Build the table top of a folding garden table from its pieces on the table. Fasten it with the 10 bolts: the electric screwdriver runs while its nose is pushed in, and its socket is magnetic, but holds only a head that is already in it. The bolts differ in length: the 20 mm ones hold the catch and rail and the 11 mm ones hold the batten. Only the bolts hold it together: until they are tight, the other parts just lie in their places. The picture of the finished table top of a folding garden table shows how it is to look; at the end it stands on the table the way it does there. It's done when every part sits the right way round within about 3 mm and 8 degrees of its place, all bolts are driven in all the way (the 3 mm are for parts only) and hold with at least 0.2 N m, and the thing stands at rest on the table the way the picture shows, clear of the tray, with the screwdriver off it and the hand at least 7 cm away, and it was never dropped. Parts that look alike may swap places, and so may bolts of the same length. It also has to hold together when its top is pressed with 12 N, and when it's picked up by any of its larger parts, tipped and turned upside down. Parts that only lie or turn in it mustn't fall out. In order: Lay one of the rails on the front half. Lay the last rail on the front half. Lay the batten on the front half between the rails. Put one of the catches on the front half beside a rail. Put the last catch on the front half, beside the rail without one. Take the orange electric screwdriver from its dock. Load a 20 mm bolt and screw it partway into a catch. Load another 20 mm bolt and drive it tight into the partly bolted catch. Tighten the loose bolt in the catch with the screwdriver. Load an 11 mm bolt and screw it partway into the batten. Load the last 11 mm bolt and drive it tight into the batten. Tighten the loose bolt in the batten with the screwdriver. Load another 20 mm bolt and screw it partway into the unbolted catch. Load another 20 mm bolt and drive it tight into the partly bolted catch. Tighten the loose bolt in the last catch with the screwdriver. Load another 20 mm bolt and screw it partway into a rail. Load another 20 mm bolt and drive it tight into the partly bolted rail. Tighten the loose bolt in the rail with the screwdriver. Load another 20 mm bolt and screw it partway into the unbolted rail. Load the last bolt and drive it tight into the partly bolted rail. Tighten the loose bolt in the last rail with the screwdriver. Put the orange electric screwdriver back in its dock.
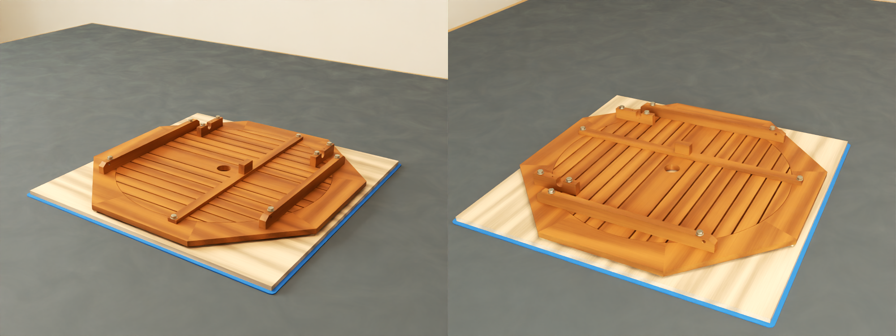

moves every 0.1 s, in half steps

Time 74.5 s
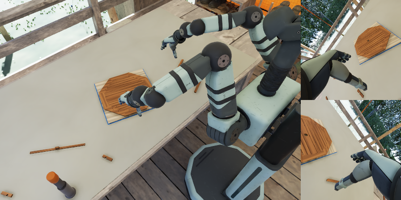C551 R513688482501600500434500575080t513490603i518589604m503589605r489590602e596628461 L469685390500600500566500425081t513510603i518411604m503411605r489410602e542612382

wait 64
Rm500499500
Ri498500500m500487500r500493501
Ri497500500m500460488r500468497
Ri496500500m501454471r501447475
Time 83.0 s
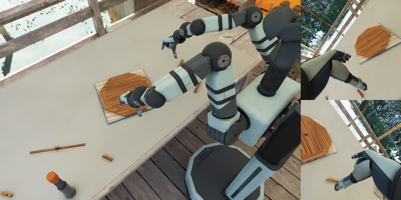C551 R513688482501600500434500575061t513489603i513589604m505537563r491534555e596629461 L469685390500600500566500425081t513510603i518411604m503411605r489410602e542612382

R505504505500498500500t500506501i499495501
R509512509500496500500t500508501i499492500
R512524516500494500500t500510496i500490495
R517536524500492502500t500509494i500490490
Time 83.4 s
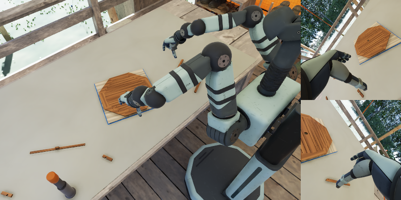C551 R514691484501600500432500573048t512496604i512578605m505537563r491534555e598629464 L469685390500600500566500425081t513510603i518411604m503411605r489410602e542612382

R522548533500488502500i500491487
R525556540500486500500t501501495i501492491
R529562544500484500500i501491495
R530566546500484500500t499496491i501490499
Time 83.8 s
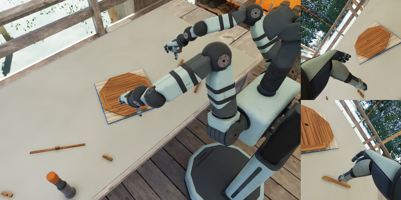C551 R518701491500600500426500567031t514508607i513568592m505537563r491534555e603634474 L470685390500600500566500425081t513510603i518411604m503411605r489410602e542612382

R531566544500484500500t498499489i500495500
R531564544500484502500t499505491i500495500
R530562546500484502500t500508494
R530564548500484500500t501510497
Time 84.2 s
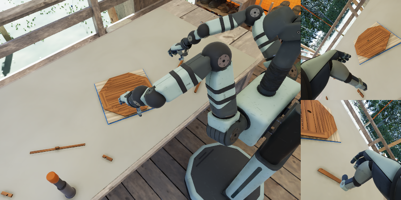C551 R525718502500600500418500557025t513510592i514559592m505537563r491534555e609641484 L470685390500600500566500425081t513510603i518411604m503411605r489410602e542612382

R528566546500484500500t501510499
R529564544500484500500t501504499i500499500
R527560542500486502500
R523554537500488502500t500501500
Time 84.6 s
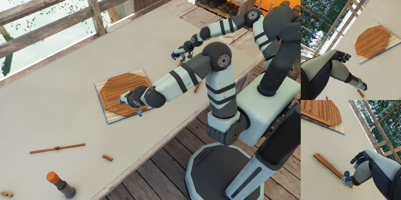C551 R530730511500600500412500548017t514518591i514558592m505537563r491534555e614649491 L470685390500600500566500425081t513510603i518411604m503411605r489410602e542612382

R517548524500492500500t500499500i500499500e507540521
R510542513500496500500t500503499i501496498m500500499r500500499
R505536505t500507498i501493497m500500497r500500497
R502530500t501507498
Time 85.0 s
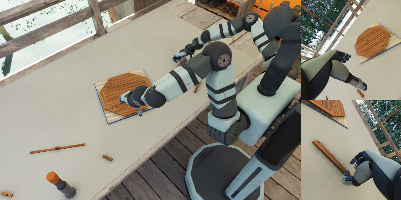C551 R533742516500600500410500543012t514521590i515554590m505537561r491534554e615656494 L470685390500600500566500425081t513510603i518411604m503411605r489410602e542612382

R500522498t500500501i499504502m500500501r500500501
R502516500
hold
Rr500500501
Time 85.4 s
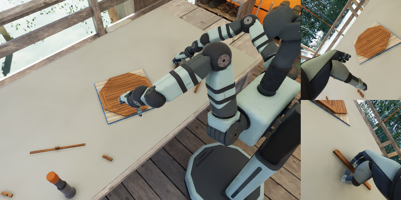C551 R533746516500600500410500543013t514522590i514557592m506537562r491534555e614658495 L470685390500600500566500425081t513510603i518411604m503411605r489410602e542612382

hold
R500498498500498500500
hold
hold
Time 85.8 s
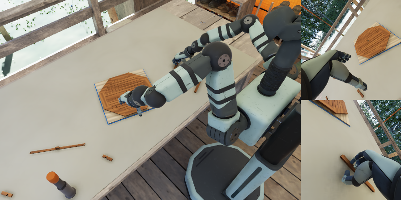C551 R533745516500600500409500542014t514521591i514558592m505537562r491534555e614658495 L470685390500600500566500425081t513510603i518411604m503411605r489410602e542612382

hold
R502498498
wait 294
R500490498
R502480500
R505466511
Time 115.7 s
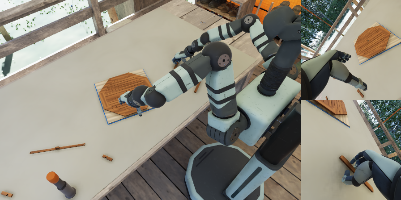C551 R533743516500600500409500542014t514521591i514558592m505537562r491534555e614657494 L470685390500600500566500425081t513510603i518411604m503411605r489410602e542612382

R507458527
R511466554
R515484574500498500500
R515502574
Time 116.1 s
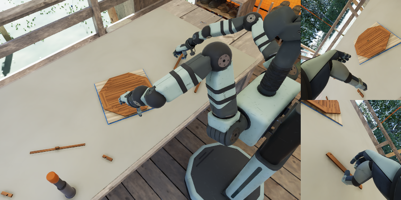C551 R535737527500600500409500542014t514521591i514558592m505537562r491534555e616656495 L470685390500600500566500425081t513510603i518411604m503411605r489410602e542612382

R513516558500498500500
R508526533
R504532513
R502528502
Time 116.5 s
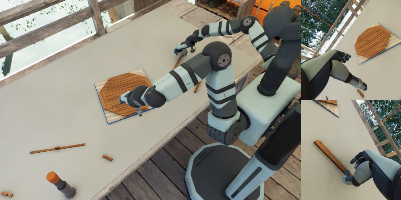C551 R537743535500600499409501541014t514521591i514558592m505537562r491534555e615661496 L470685390500600500566500425081t513510603i518411604m503411605r489410602e542612382

R502520500
R502510498
R500502498
hold
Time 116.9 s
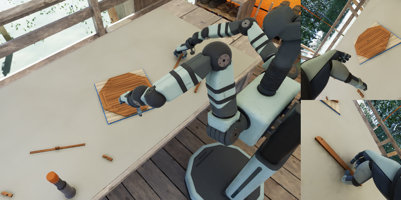C551 R537746536500600500409500541014t514521591i514558592m505537562r491534555e614663496 L470685390500600500566500425081t513510603i518411604m503411605r489410602e542612382

hold
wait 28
R502504498
R502512498502500502500
R502516498
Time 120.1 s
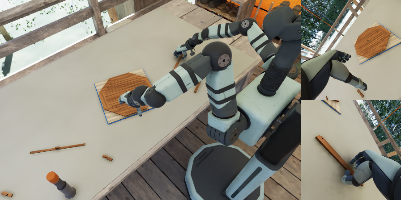C551 R537747536500600500409500541014t514521591i514558592m505537562r491534555e614664497 L470685390500600500566500425081t513510603i518411604m503411605r489410602e542612382

R502516498
R502510498
R502504498
hold
hold
Rt501500500
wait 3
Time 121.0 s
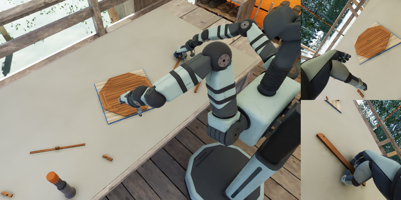C551 R537749536499600500409499541013t514521590i514558591m505537562r491534555e614665497 L470685390500600500566500425081t513510603i518411604m503411605r489410602e542612382

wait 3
Rt500503500i500498500
Rt500505500i500495500
hold
R502502498i500496500
Ri500496500
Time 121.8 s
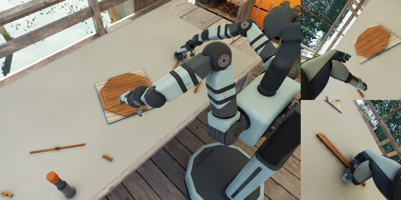C551 R537749536499600500409499541007t514525590i515554591m506537562r491534555e614666497 L470685390500600500566500425081t513510603i518411604m503411605r489410602e542612382

Rt500502500i500496500
Rt500502500i500496501
Rt500503501i500496501
Rt500499500i500499500
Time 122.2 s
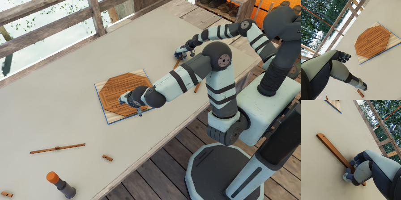C551 R537749536499600500409499541004t514527590i515550591m506537562r491534555e614666497 L470685390500600500566500425081t513510603i518411604m503411605r489410602e542612382

R502498498t501502498i501498498m500500499r500500499
R502492496t501505497i501496497m500500497r500500497
R502478496
R504472499t501506498i501494498m500500497
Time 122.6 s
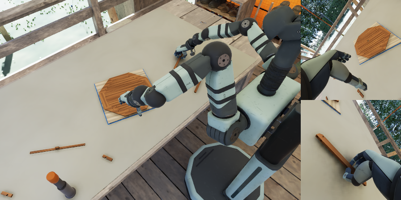C551 R537746536499600500409499541003t515527590i516549591m506537560r491534553e615664497 L470685390500600500566500425081t513510603i518411604m503411605r489410602e542612382

R504478499m500500497r500500498
R502486500t500506498r500500498
Rm500500497r500500498
Rr500500498
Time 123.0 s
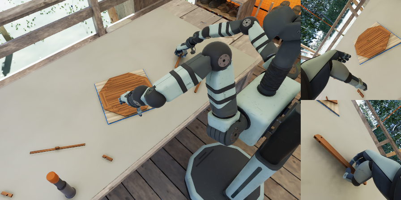C551 R537744536499600500409499541003t514527590i516549591m506537556r492534550e615662496 L470685390500600500566500425081t513510603i518411604m503411605r489410602e542612382

Rm500500498r500501498
Rm500500498r500501498
Rm500500498r500501498
Rm500501498
Rr500501499
Rr500501499
hold
Rt501506498
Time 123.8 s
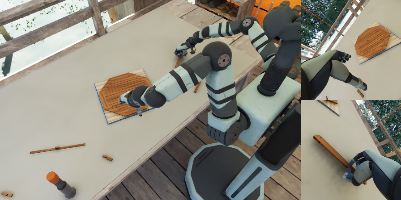C551 R537744536499600500409499541003t514527590i516549592m506538553r491536547e615662496 L470685390500600500566500425081t513510603i518411604m503411605r489410602e542612382

hold
hold
hold
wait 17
Rt502506498
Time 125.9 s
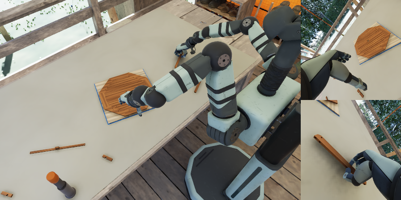C551 R537744536499600500409499541003t515527590i516549592m506538553r491536547e615662496 L470685390500600500566500425081t513510603i518411604m503411605r489410602e542612382

hold
hold
Ri501494496
Rt500506497
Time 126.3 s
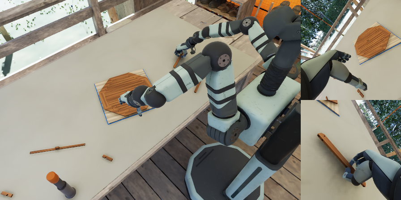C551 R537744536499600500409499541003t516527591i516549591m506538553r491536547e615662496 L470685390500600500566500425081t513510603i518411604m503411605r489410602e542612382

hold
hold
hold
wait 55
R502496498 L502500500t500498501i500502501m500502500r500502500
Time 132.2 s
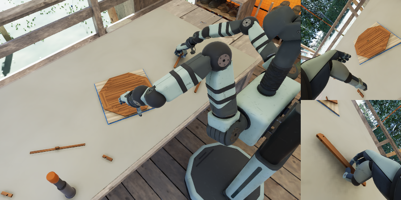C551 R537744536499600500409499541003t515527590i516549591m506538553r491536547e615662496 L470685390500600500566500425081t513510603i518411604m503411605r489410602e542612382

R502486498 L505502509t500495501i500505501m500506500r500506500
R501476496 L507506523500498500500t500492501i500508501m500509500r500509500
R495462489502498502500e508486497 L511514544500496500500t500490500i500510500m500510500r500510500
R487454474505496507500 L514522562500494500500t500489500i500510500m500510500r500510500
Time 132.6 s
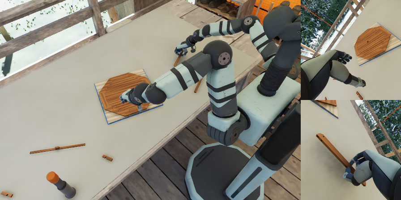C551 R536739535499600501409498540003t515527590i516549591m506538553r491536547e616660496 L471687395500600500567500426070t513502605i518420606m503419605r490419602e544613386

R474460452511492511500 L516526581500492498500t500489500i500510500m500511500r500511500
R463470431516490518500 L517530591499490496500t500489500i500510500m500511500r500511500e522520549
R456476420518488520500 L514532593499490492500t500489500i500511500m500511500r500511500e517510526
R456476418517488522500 L515532589500488486500t500489500i500511500m500511500r500511500e502508514
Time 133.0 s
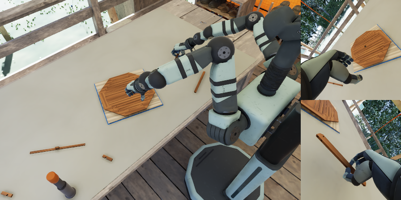C551 R529732522487599511407484533003t515527590i516549591m506538553r491536547e619655495 L474693414504600499572496430043t513489604i518433605m503433605r490433602e549617395

R452474417517488522500 L513528588499486480500t500499500i500502500m500502500r500506500e487508508
R452474419517488522500 L513526586497486475500t500491499i500505499m500503499r500505500
R450474419520488521500 L512524580498484471500t502479494i500512497m500506498r500504500
R450474419520488521500 L511524574498484467500t503468489i499519495m500510497r500503500
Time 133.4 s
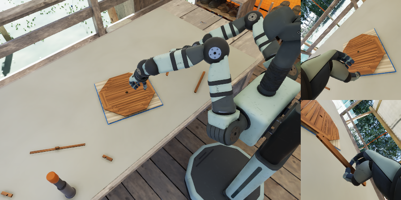C551 R517727505469593522409465521003t515527590i516549591m506538553r491536547e615653493 L478699433523597498577481439024t513477603i518442604m503439604r490441602e545620398

R450474417517486522500e465508489 L506520563498486466500t503473489i499517495m500510498
R452474417517488522500 L505518555498486466500t501487495i500510498m500508499
R456474420518488520500 L506520551498486466500t498520507i501490503m500496502
R459474426516488520500 L508520547498486466500m500494503
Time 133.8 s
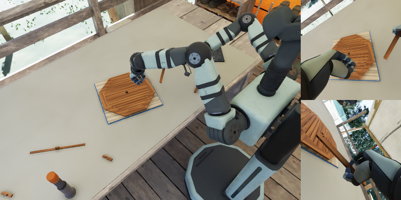C551 R506721488453583530414449507003t515527590i516549591m506538553r491536547e607653490 L479703446547588500575460448000t514461599i517451603m503448603r490442602e531625398

R465480439514490518500 L508518545498486466500
R474484454510494513500 L507514543498488466500
R484490470507496509500e481510493 L507514543500488466500t500503501
R492494483 L509516541500486466500
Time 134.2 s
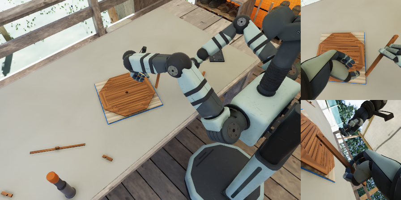C551 R500718479444576534420441499003t515527590i516549591m506538553r491536547e601654487 L481706455566575503568442454023t513478604i518442605m503443605r490442602e515635396

R497498494502498502500 L513518542498486466500
R500498498 L515518538498488467500
L522520529499492476500
L530522518500494486500
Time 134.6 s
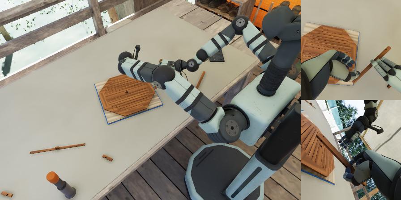C551 R499718477443574534420440497003t515527590i516549591m506538553r491536547e600654486 L484711465583555510554425462024t513479605i518442605m503443605r490442602e504647395

L537520511501496494500
L537518507
L530516504500500500500
L520512503
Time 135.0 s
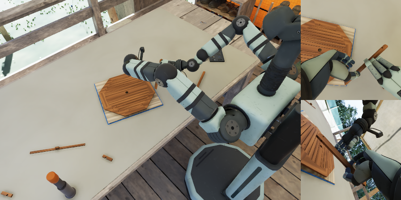C551 R499717477442574534420440497003t515527590i516549591m506538553r491536547e600654486 L491715467584553511553424463024t513479605i518442605m503443605r490442602e506646398

L510506499
L504500499
hold
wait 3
Ri500494497
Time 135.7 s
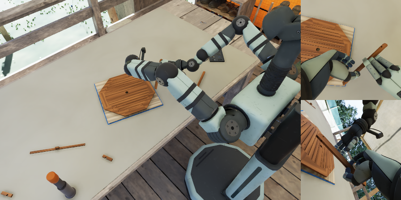C551 R499717477442574534420440497003t515527590i516549591m506538553r491536547e600654486 L492716467584553511553424463024t513479605i518442605m503443605r490442602e507646398

hold
hold
Ri501494497
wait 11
Rt500506497
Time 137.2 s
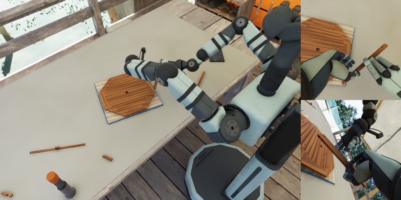C551 R499717477442574534420440497003t515527590i515549591m506538553r491536547e600654486 L492716467584553511553424463024t513479605i518442605m503443605r490442602e507646398

hold
hold
hold
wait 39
Rt499506497
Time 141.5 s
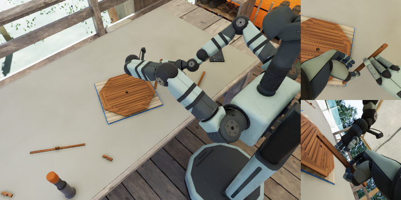C551 R499717477442574534420440497003t515527590i515549591m506538553r491536547e600654486 L492716467584553511553424463024t513479605i518442605m503443605r490442602e507646398

hold
hold
Rt501506498
hold
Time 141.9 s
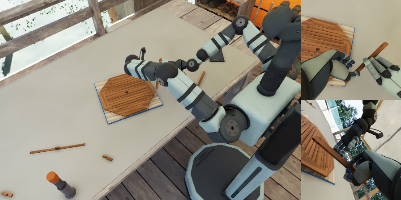C551 R499717477442574534420440497003t514527590i515549591m506538553r491536547e600654486 L492716467584553511553424463024t513479605i518442605m503443605r490442602e507646398

hold
hold
hold
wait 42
Rt502506498 L506500501
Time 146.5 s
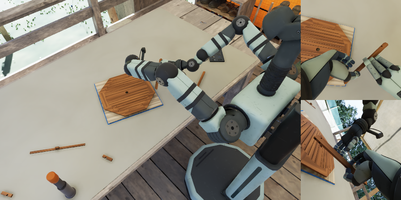C551 R499717477442574534420440497003t514527590i515549591m506538553r491536547e600654486 L492716467584553511553424463024t513479605i518442605m503443605r490442602e507646398

L512506502
L518510502500502502500
L520510503
L520510503
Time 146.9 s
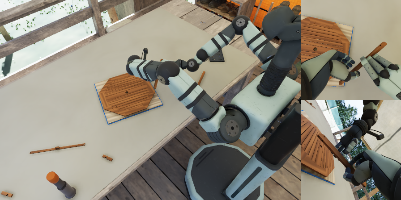C551 R499717477442574534420440497003t515527591i515549591m506538553r491536547e600654486 L495718468584553510553424462024t513479605i518442605m503443605r490442602e508645400

L518510502
Rt500506497 L512506502
L506500499
hold
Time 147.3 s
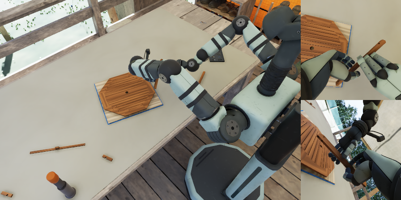C551 R499717477442574534420440497003t515527590i515549591m506538553r491536547e600654486 L497719468584553510553424462024t513479605i518442605m503443605r490442602e509645401

hold
hold
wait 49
L500498498t500498500m500502500r500501500
Lt500494500i500503501m500505500r500505500
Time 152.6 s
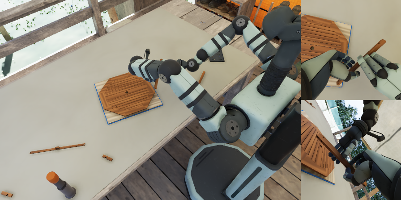C551 R499717477442574534420440497003t515527590i515549591m506538553r491536547e600654486 L497719468584553510553424462023t513478605i518442605m503444606r490443602e509644400

Lm500506500
Lt500495500i500505500m500506500r500505500
Lt500495500i500507500m500506500r500505500
Lt500495500i500507500m500506500r500505500
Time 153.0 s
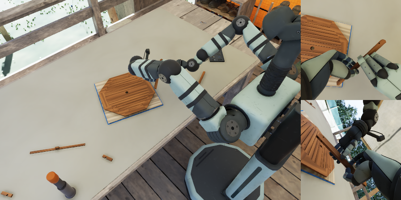C551 R499717477442574534420440497003t515527590i515549591m506538553r491536547e600654486 L497719468584553510553424462011t513472605i518447606m503450606r490448602e509645400

Lt500495500i500507500m500506500r500505500
Li500507500r500505500
Lt500498499m500502499r500506500
Lt500493497i499503498m500503498r500507500
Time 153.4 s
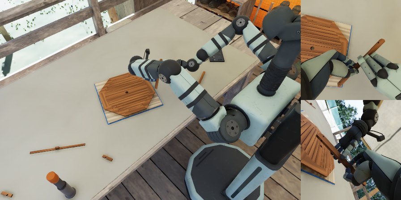C551 R499717477442574534420440497003t515527590i515549591m506538553r491536547e600654486 L497719468584553510553424462005t513471605i518454607m503454606r489455603e509645400

Lt500491497i499503498m500502498r500505500
Lr500502499
Lt500492498r500503499
Lm500501500
Lr501503499
